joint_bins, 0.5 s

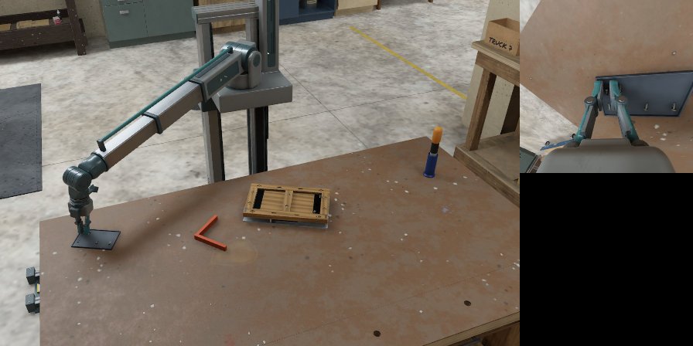R joints 53 82 240 240 -6 -79 -21, 602 -764 20, -6 -11 -99, 50 86 -12, 11. Torso joints 640. Base. Camera 2134 -567 1209, -79 25 -56, 31 95 -2

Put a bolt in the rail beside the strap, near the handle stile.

128 128 128 128 128 128 128 18 128 128 128 128
